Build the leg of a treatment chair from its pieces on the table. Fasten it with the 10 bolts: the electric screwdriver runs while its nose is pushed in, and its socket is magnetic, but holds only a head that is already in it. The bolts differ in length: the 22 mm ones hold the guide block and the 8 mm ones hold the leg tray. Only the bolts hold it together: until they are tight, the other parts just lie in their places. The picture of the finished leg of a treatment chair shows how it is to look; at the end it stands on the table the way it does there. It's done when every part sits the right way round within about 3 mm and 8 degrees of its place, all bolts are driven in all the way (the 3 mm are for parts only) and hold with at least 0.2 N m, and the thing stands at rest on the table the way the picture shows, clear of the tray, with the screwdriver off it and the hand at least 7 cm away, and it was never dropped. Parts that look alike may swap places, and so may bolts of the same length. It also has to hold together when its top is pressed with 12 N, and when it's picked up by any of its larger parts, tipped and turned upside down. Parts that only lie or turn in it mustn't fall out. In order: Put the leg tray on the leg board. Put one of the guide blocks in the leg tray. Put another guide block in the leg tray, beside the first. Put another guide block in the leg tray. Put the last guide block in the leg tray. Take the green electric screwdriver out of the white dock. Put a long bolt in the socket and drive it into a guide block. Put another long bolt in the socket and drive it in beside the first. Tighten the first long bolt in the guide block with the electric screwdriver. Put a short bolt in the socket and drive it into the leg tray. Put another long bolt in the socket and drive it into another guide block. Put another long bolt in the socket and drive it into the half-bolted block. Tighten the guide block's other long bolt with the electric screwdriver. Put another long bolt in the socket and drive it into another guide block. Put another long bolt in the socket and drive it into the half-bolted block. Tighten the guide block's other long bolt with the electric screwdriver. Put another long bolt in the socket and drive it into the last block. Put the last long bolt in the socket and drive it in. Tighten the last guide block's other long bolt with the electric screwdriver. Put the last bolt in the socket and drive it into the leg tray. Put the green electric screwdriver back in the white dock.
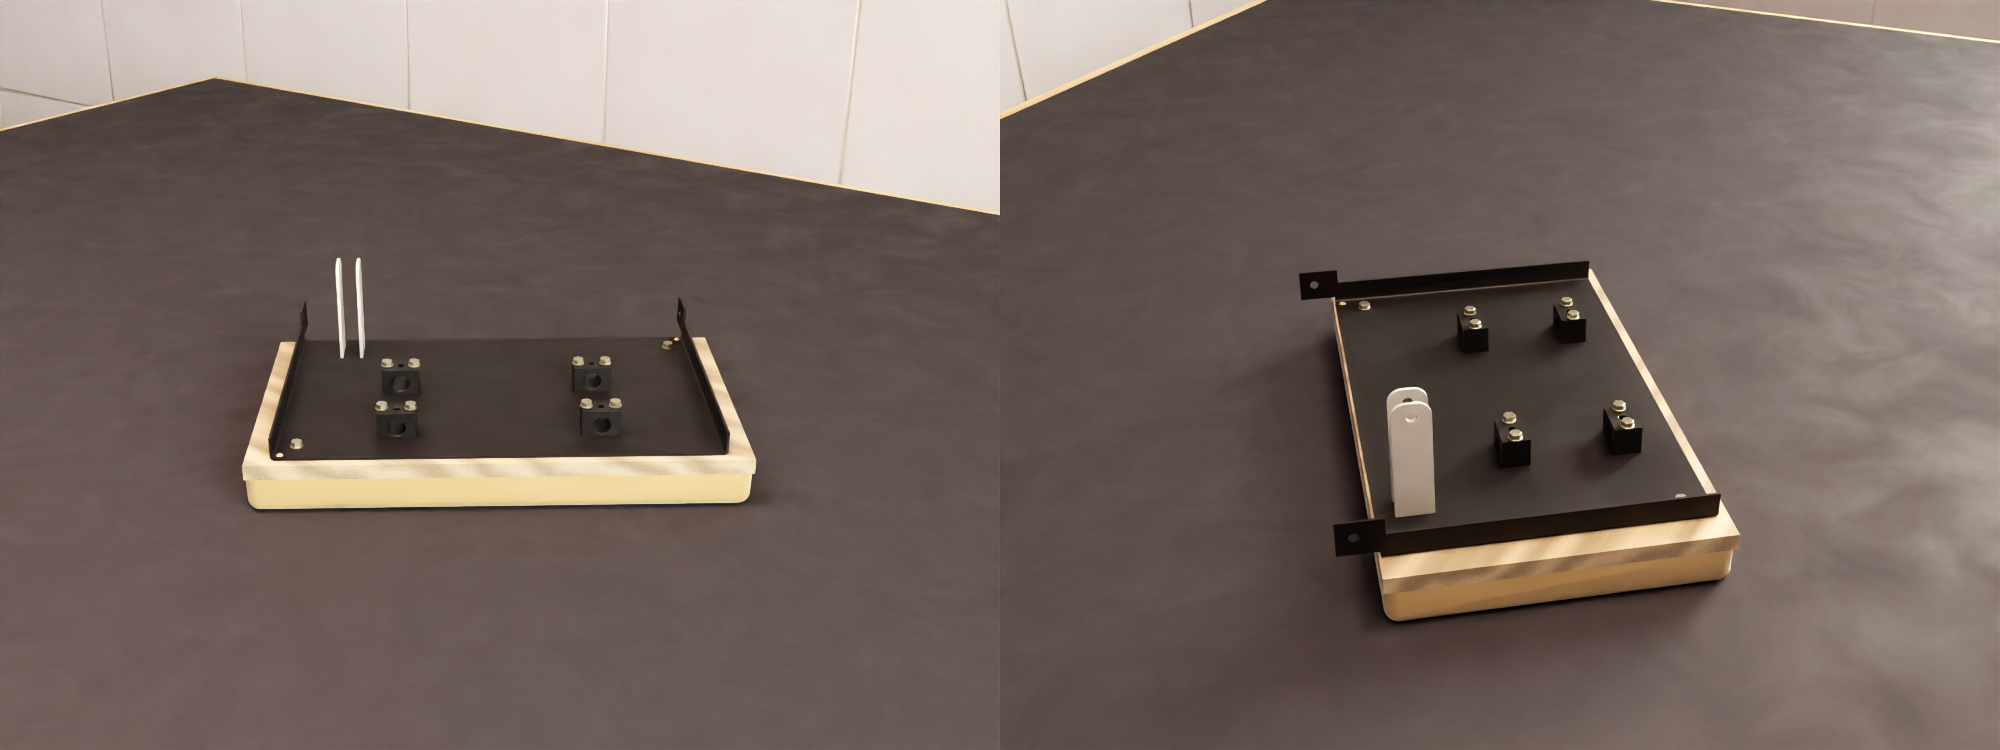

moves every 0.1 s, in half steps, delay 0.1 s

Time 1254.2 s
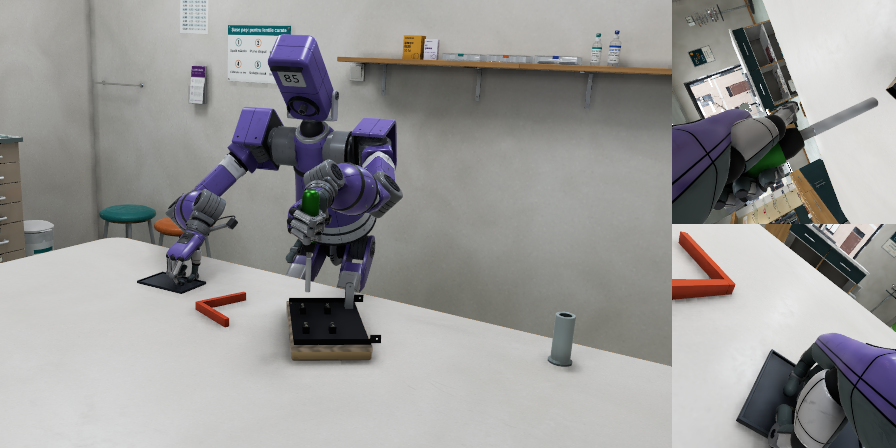C513 R409641660498600496451496413004t517533606i518562608m506543573r490540566e389614749 L498583560550534420586489550000t566405579i521469572m505472561r490475554e531579671

R499496504t501501500i501497498m500500499r500500499
R497484505t501504499i501495497m500500497r500500497
R493466505t500505498i501495498m500500497
R489458506i500496499m500500497r500500497
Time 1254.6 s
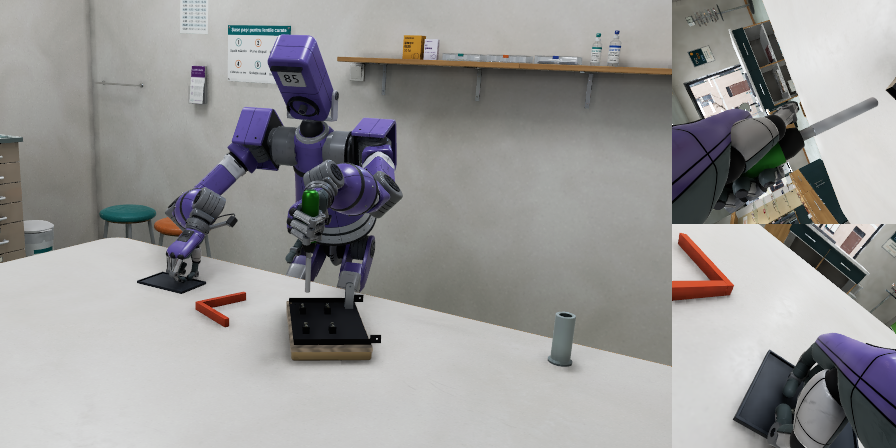C513 R408638661498600496451496413000t518535604i519557605m506544571r490540563e388613749 L498583560550534420586489550000t566405579i521469572m505472561r490475554e531579671

R489462506t499498502i499503502m500500502r500500503
R492472503
hold
Rm500500502
